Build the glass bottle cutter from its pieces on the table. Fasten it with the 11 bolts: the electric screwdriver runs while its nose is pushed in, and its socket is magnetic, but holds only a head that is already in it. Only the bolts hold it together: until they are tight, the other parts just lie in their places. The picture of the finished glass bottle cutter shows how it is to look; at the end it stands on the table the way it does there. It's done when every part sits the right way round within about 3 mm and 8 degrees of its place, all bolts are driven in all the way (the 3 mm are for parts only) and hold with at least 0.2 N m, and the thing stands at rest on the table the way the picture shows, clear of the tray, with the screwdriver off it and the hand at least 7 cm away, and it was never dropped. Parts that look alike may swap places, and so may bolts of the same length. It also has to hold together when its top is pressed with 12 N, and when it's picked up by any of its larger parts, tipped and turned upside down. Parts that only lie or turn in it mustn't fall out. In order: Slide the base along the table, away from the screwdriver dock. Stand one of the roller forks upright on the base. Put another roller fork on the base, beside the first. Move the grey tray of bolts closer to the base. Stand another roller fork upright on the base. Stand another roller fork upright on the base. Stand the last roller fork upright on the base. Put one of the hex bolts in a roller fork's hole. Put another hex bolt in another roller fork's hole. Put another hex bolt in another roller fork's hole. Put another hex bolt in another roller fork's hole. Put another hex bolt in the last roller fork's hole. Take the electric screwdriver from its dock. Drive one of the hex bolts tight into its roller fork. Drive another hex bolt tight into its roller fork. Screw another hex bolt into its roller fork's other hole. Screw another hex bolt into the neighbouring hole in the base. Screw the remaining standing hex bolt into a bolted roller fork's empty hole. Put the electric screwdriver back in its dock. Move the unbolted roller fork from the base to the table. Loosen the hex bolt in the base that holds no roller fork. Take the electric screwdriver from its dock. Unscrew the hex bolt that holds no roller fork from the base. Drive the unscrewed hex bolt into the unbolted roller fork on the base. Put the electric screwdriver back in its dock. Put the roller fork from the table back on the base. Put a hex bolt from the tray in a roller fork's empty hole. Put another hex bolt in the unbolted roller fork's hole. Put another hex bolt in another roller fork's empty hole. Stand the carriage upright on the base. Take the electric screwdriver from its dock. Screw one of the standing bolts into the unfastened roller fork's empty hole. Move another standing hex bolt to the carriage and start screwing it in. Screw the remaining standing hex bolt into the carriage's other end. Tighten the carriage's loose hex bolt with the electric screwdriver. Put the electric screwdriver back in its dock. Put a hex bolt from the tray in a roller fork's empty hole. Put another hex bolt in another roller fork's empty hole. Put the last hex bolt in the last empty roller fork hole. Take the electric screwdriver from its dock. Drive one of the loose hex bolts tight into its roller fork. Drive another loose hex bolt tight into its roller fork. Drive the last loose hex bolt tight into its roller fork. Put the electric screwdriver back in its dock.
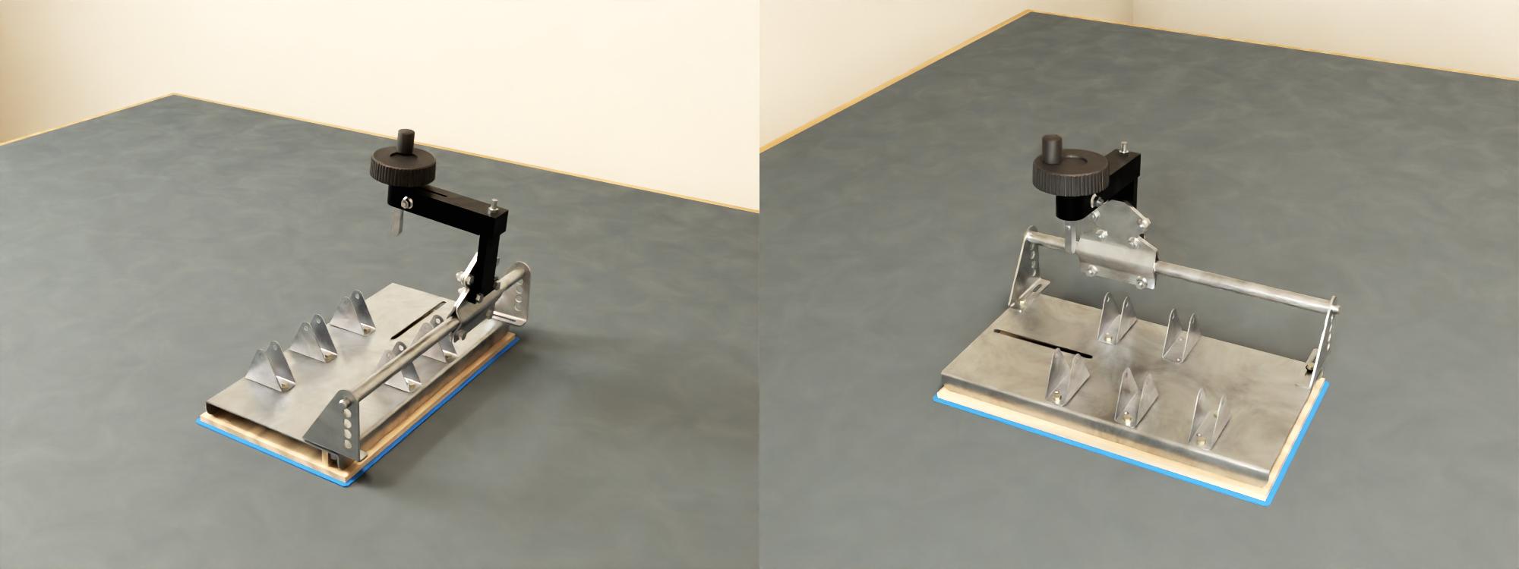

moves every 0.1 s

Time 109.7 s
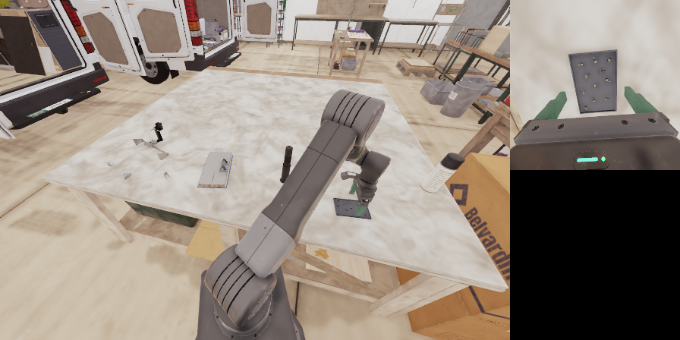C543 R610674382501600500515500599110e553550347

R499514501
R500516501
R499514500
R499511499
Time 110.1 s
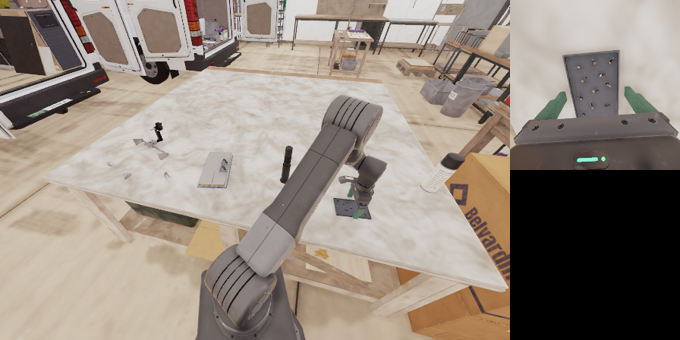C543 R610680382501600500515500599110e555554349

R499508499
R500505499
hold
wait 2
R499499499
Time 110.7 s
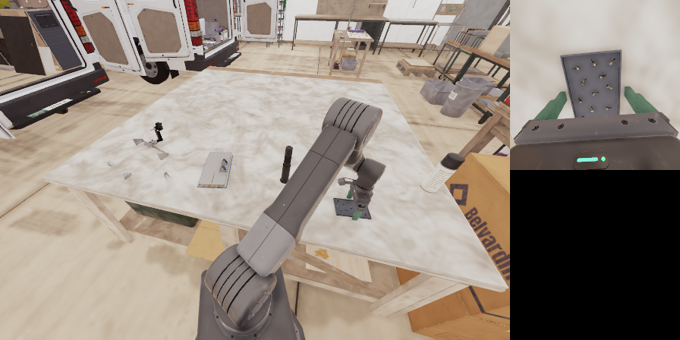C543 R611682382501600500515500599110e556556350

hold
R499499499500500500460
R499499499500500500460
R499499499500500500460
hold
R500499499500500500460
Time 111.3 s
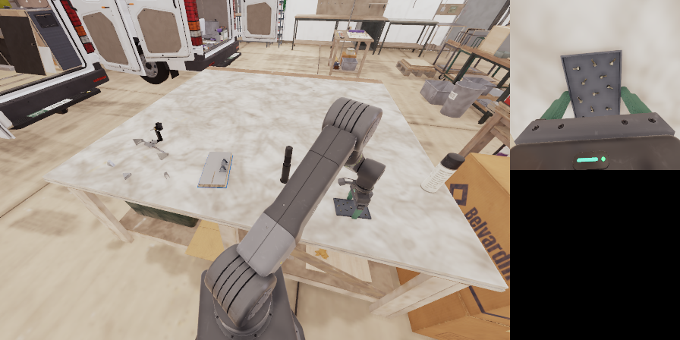C543 R610682382501600500515500599096e556556350

R500499499500500500490
R500499499500500500490
R499499499500500500490
hold
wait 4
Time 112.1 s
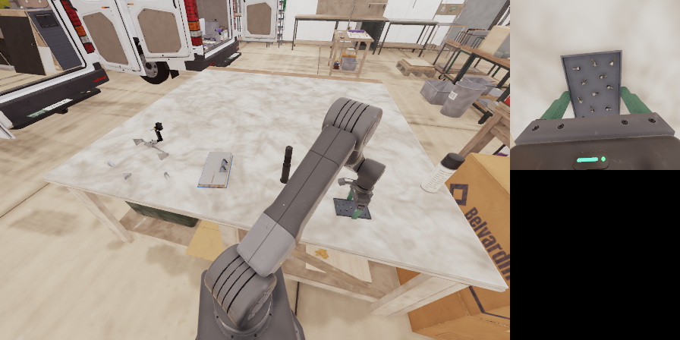C543 R610682382501600500515500599096e556556350

R500499500
hold
hold
hold
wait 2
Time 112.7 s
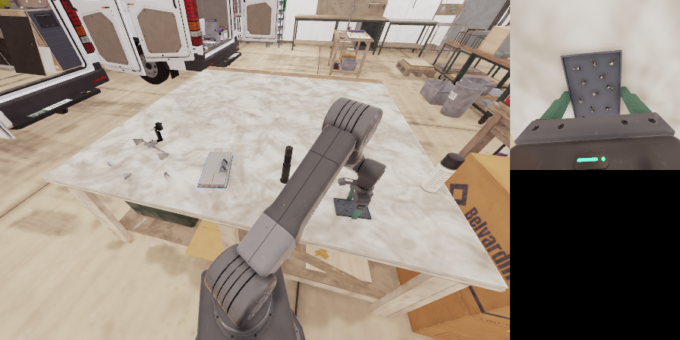C543 R609684382500600500516500599096e554558351

R499498500
R498497501
R495495501500499500500
R490492500500497500500
R485488499500496500500
